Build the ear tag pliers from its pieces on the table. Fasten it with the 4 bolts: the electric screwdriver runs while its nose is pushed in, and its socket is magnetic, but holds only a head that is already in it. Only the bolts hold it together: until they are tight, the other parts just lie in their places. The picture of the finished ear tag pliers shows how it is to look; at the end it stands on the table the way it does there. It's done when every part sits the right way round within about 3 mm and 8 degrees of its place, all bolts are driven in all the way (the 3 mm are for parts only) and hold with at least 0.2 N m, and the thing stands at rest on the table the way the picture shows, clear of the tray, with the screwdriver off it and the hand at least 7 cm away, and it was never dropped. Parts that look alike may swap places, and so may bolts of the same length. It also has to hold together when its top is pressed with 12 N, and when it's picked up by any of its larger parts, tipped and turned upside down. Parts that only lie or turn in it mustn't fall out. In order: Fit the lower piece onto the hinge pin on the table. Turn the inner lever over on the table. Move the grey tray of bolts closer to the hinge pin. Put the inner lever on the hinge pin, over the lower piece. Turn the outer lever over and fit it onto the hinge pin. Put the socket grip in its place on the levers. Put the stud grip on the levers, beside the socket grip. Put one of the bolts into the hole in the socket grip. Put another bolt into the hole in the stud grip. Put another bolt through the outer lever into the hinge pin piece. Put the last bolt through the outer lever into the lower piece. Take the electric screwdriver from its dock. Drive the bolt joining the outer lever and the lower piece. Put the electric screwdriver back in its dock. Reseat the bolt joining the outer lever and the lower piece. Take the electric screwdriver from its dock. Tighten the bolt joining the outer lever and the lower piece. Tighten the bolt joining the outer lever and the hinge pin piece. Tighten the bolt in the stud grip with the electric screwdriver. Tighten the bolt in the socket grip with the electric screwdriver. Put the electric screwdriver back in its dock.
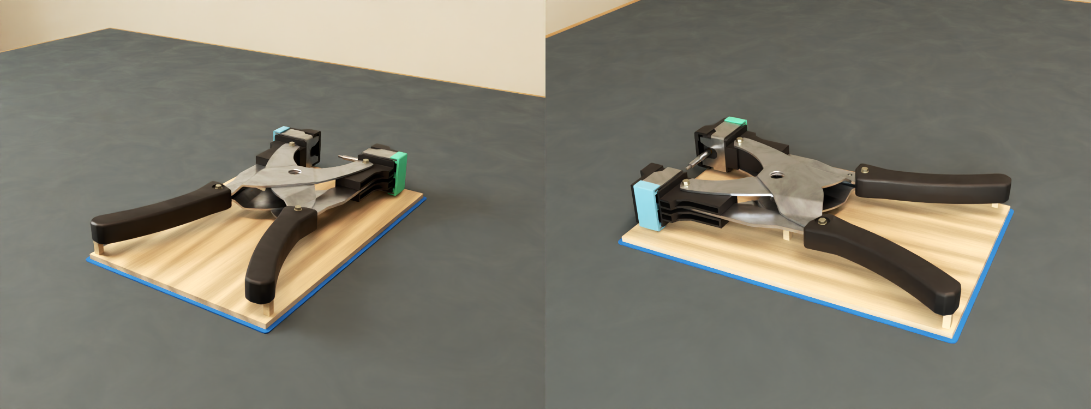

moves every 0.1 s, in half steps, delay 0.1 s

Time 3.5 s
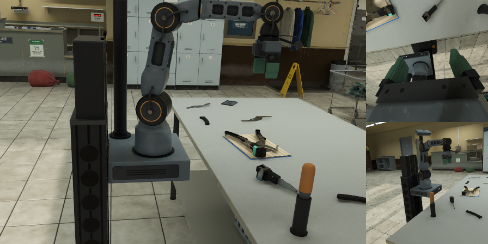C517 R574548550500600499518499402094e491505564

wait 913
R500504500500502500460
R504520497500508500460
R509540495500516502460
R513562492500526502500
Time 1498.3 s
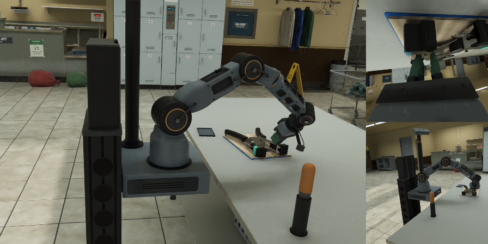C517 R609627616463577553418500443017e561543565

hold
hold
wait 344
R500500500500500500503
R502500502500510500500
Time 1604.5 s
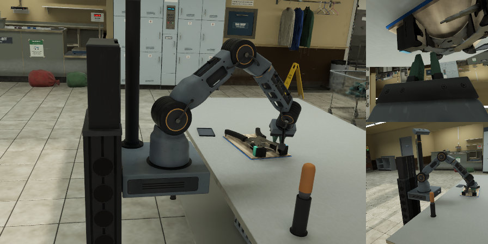C517 R611626618501577564400500501017e552531563

R471494547500492500500
R466500554500490500500
R464500558500488500500
R462500556500488500500
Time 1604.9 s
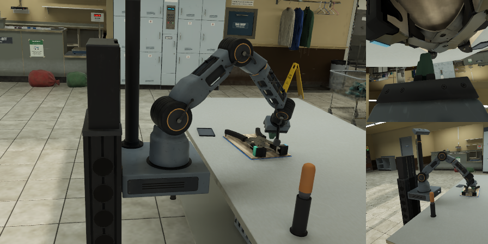C517 R605625627497577564400500495000e550530567

R469502547500490500500
R477508536500494500500
R487512520
R493512509500498500500
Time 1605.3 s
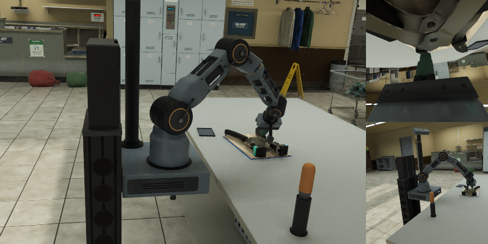C517 R599625636493577564401500489000e548531572

hold
hold
hold
hold
hold
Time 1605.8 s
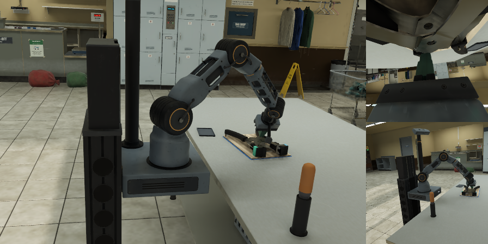C517 R598627638492577563401500488000e549532573

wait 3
R500502500
hold
R500504500
R500504500
R500504500
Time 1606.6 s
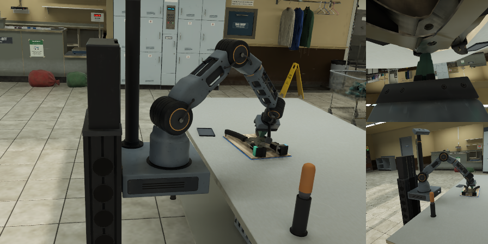C517 R598627638492577563401500488000e549532573

R500504500
hold
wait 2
R502504500
hold
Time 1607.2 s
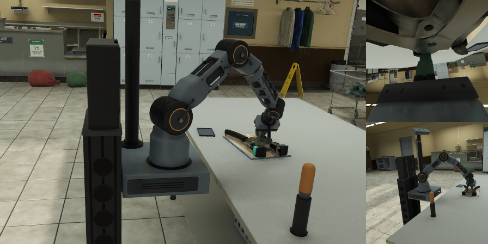C517 R598628638492577564401500487000e549532573

hold
hold
hold
hold
hold
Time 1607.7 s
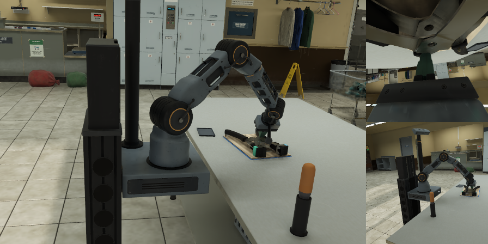C517 R598628638492577564401500487000e549532573

hold
hold
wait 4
R502500500
R502494500
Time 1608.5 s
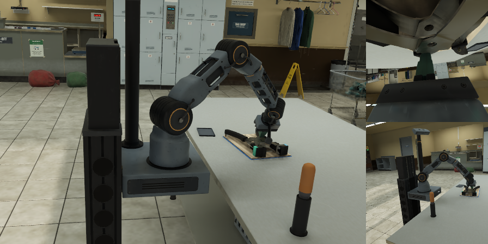C517 R598628638492577564401500487000e549532573

R502490500
R500486498
R500488498
hold
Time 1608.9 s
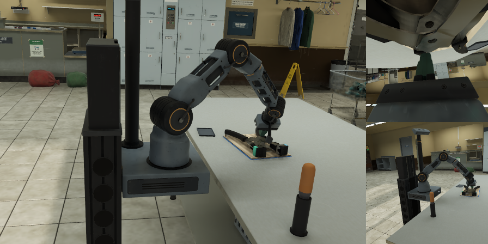C517 R598626638492577563401500487000e548531572

hold
hold
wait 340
R500506500
R500510500
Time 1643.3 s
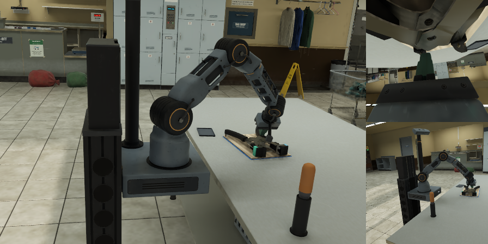C517 R598625638492577563401500488000e548531572

R498512500
R498508500
hold
hold
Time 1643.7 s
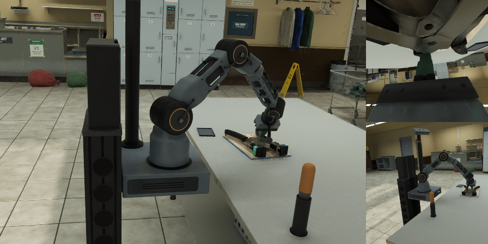C517 R598627638492577563401500488000e549532573

R500500500
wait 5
R500502500
hold
R500504500
hold
hold
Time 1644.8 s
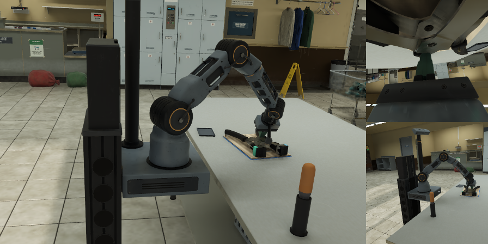C517 R598628638492577564401500488000e549532573

R502504500
hold
R502504498
hold
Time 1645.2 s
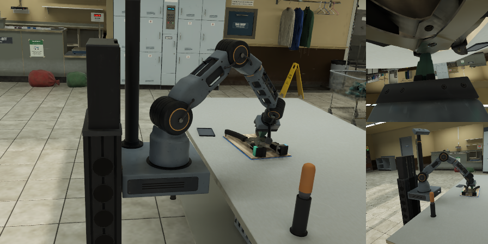C517 R598628638492577564401500487000e549532573

R502504498
hold
hold
R502504498
hold
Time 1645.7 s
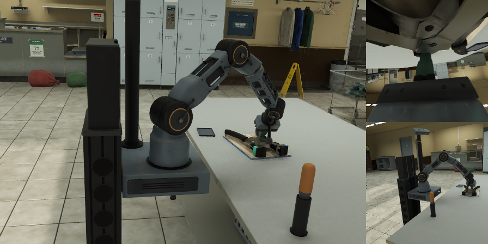C517 R598628638492577564401500487000e549532573

R502504498500500500500
hold
R502504500
hold
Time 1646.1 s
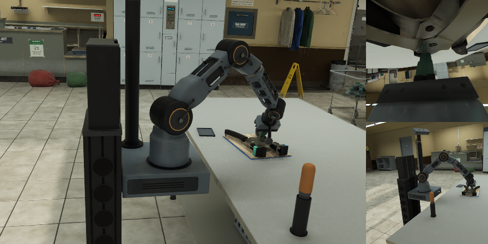C517 R598628637492576564401500487000e549532573

hold
hold
hold
hold
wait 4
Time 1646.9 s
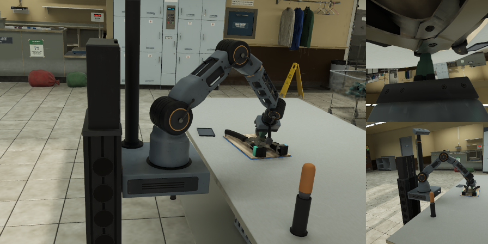C517 R598628637492577564401500487000e549532573

hold
hold
hold
hold
hold
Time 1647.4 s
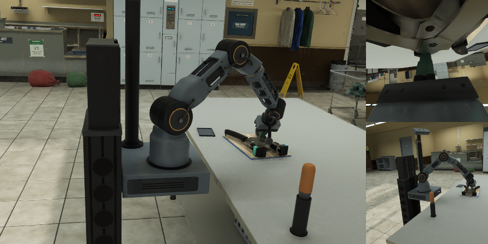C517 R598628637492577564401500487000e549532573

hold
hold
hold
hold
hold
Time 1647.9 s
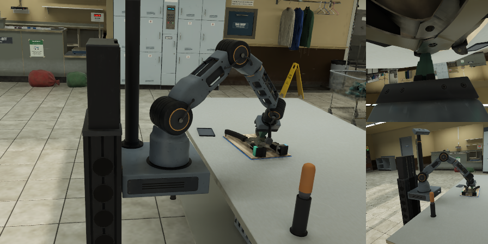C517 R598628637492577564401500487000e549532573

hold
hold
hold
hold
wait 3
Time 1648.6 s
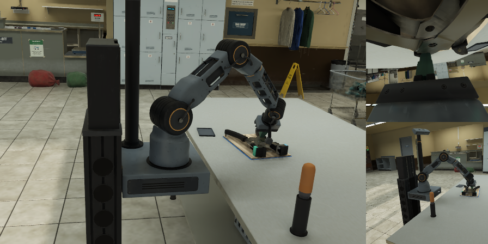C517 R598628637492577564401500487000e549532573

hold
hold
hold
hold
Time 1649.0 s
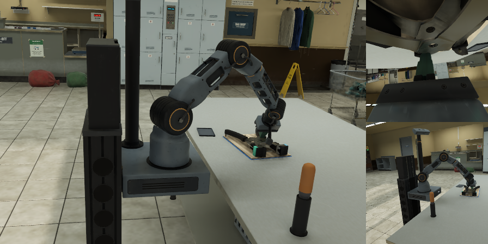C517 R599628637492577564401500487000e549533573

hold
hold
hold
hold
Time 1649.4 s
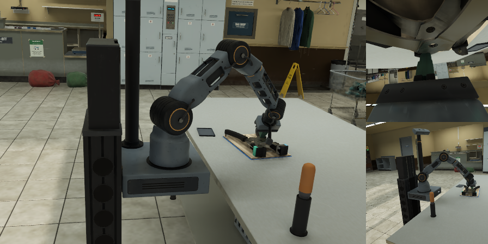C517 R599628637492577564401500487000e549533573

hold
hold
hold
hold
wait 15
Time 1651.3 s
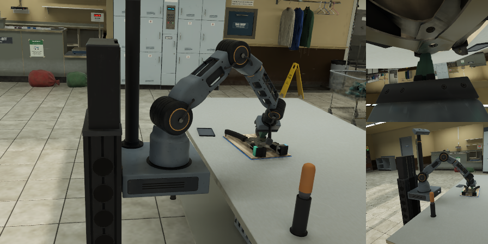C517 R599628637492577564401500487000e549533573

hold
hold
hold
hold
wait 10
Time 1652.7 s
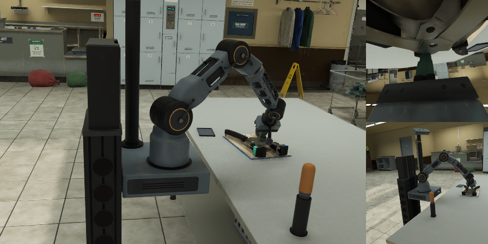C517 R599628637492577564401500487000e549533573

hold
hold
hold
hold
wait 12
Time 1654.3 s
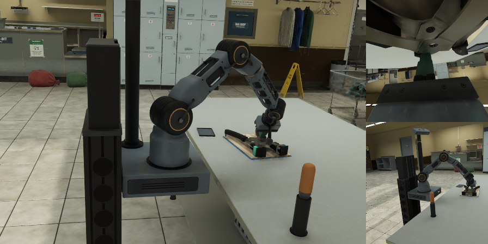C517 R599628637492577564401500487000e549533573

hold
hold
hold
hold
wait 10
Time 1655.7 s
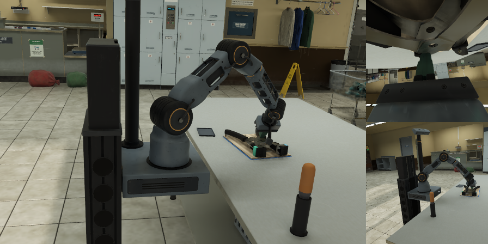C517 R599628637492577564401500487000e549533573

hold
hold
hold
hold
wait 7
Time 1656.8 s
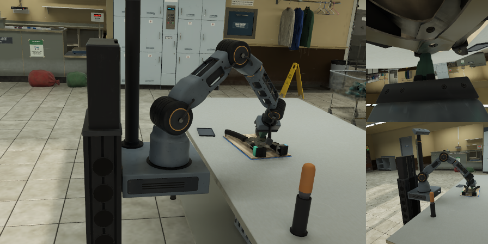C517 R599628637492577564401500487000e549533573

hold
hold
hold
hold
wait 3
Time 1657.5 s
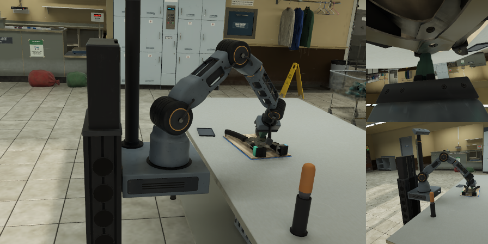C517 R599628637492577564401500487000e549533573

hold
hold
hold
hold
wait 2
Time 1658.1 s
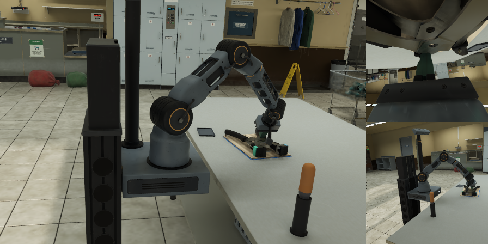C517 R599628637492577564401500487000e549533573

hold
hold
hold
hold
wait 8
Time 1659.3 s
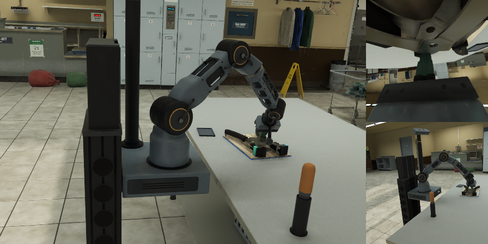C517 R599628637492577564401500487000e549533573

hold
hold
hold
hold
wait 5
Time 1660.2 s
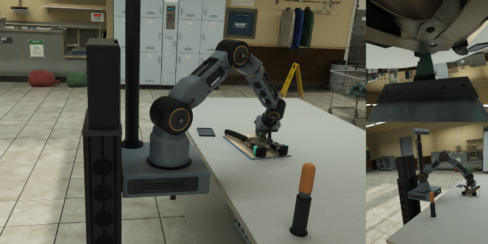C517 R599628637492577564401500487000e549533573

hold
hold
hold
hold
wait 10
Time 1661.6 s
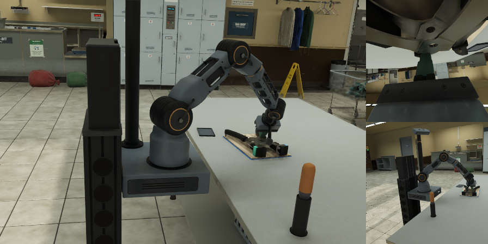C517 R599628637492577564401500487000e549533573

hold
hold
hold
hold
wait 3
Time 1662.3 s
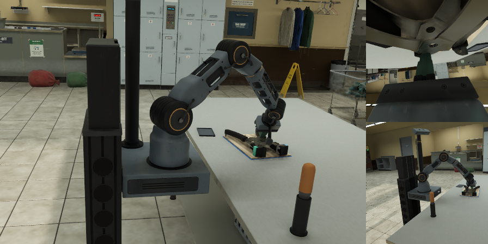C517 R599628637492577564401500487000e549533573

hold
hold
hold
hold
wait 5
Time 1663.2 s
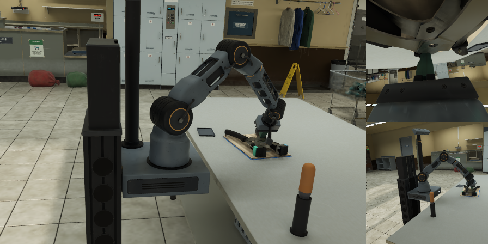C517 R599628637492577564401500487000e549533573

hold
hold
hold
hold
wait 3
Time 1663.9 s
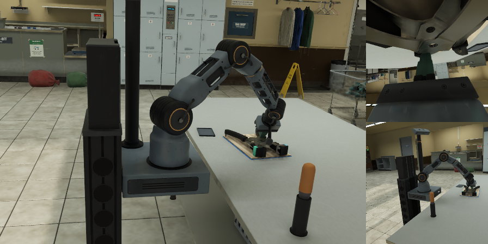C517 R599628637492577564401500487000e549533573

hold
hold
hold
hold
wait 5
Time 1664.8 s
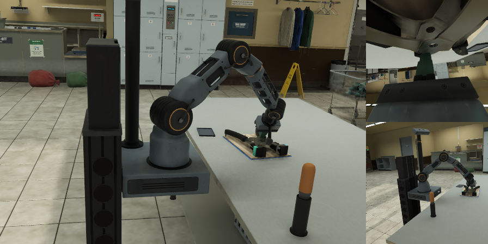C517 R599628637492577564401500487000e549533573

hold
hold
hold
hold
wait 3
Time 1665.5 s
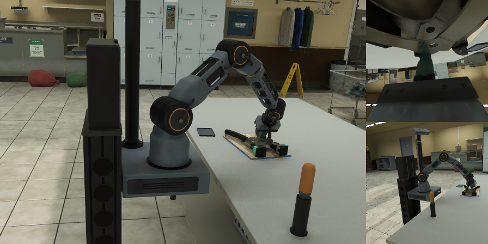C517 R599628637492577564401500487000e549533573

hold
hold
hold
hold
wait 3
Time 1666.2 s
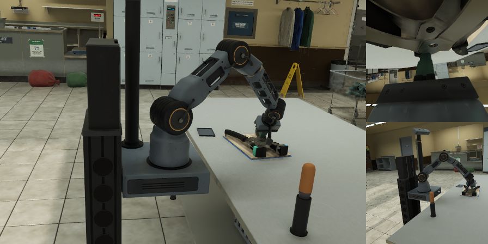C517 R599628637492577564401500487000e549533573

hold
hold
hold
hold
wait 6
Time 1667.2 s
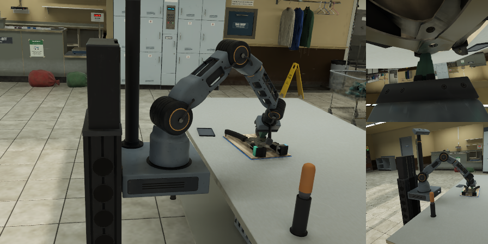C517 R599628637492577564401500487000e549533573

hold
hold
hold
hold
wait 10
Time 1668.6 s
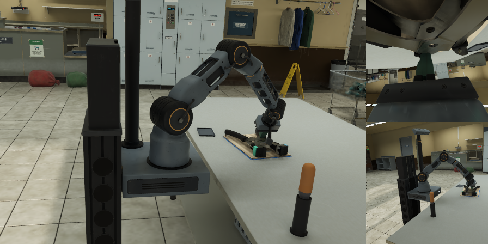C517 R599628637492577564401500487000e549533573

hold
hold
hold
hold
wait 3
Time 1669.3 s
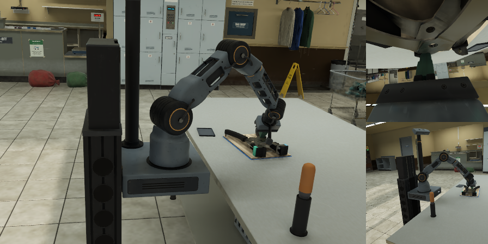C517 R599628637492577564401500487000e549533573

hold
hold
hold
hold
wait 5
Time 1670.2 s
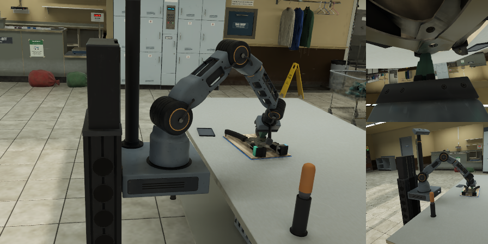C517 R599628637492577564401500487000e549533573

hold
hold
hold
hold
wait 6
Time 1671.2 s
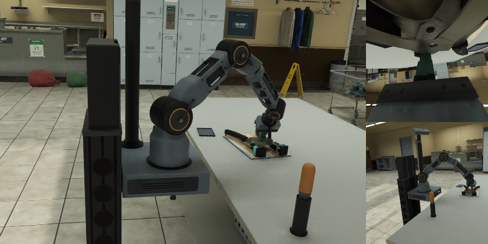C517 R599628637492577564401500487000e549533573

hold
hold
hold
hold
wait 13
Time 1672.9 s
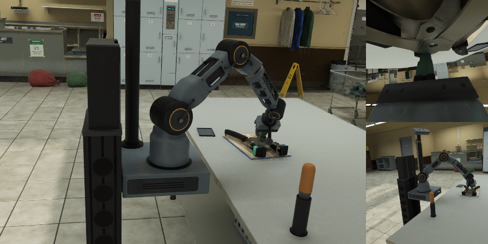C517 R599628637492577564401500487000e549533573

hold
hold
hold
hold
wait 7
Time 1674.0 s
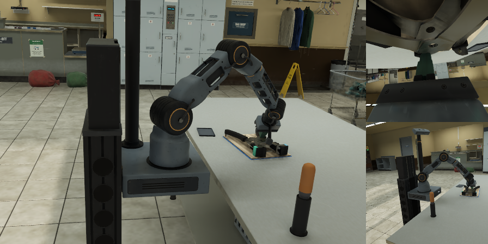C517 R599628637492577564401500487000e549533573

hold
hold
hold
hold
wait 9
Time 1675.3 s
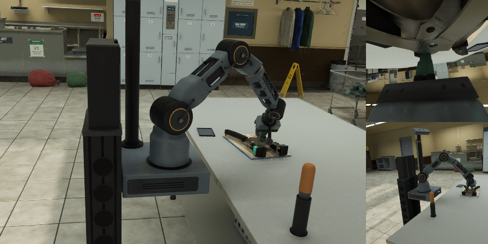C517 R599628637492577564401500487000e549533573

hold
hold
hold
hold
hold
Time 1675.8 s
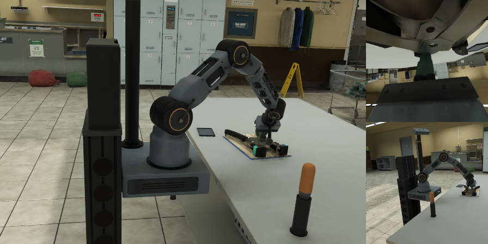C517 R599628637492577564401500487000e549533573

hold
hold
hold
hold
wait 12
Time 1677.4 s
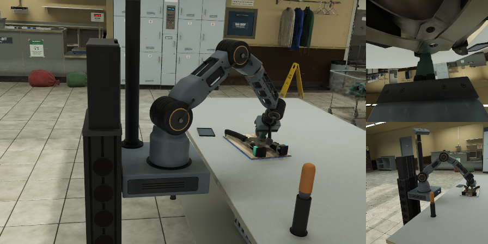C517 R599628637492577564401500487000e549533573

R500500500500500500540
R500498500
R500494500
R500490500
R500486498
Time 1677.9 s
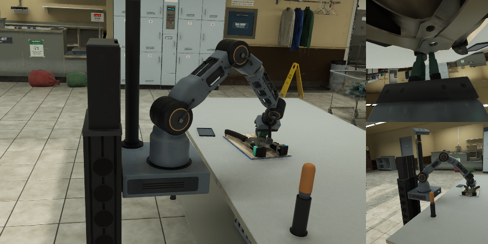C517 R599627637492577564401500487017e549532573

R500486498
R500488500
hold
hold
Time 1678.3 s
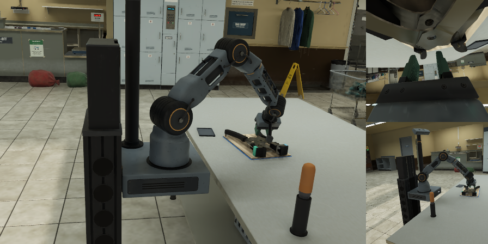C517 R599625637492577564401500487040e548531572

R500498500
hold
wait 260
R500498500
R500490500
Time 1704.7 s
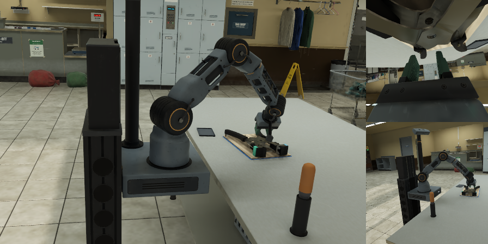C517 R599625637492577564401500487040e548531572

R499478496500500500516
R499470482498498498500
R498466462496496499500
R495466438493492497500
